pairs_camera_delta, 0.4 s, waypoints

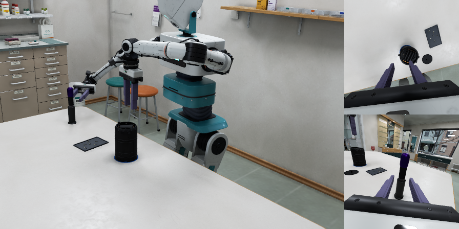R -563 -90 2127, -18 49 -85, -98 -9 15, 54. L -183 -44 1614, -5 94 35, -57 -31 76, 52. Base. Camera 805, 4 -94 -35

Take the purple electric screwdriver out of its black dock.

R: position x=-14 y=+31 z=-55 rotation rx=+0.0 ry=+0.0 rz=+0.0 | L: position x=+0 y=+0 z=+0 | base forward=+0 left=+0 turn_left=+0.0
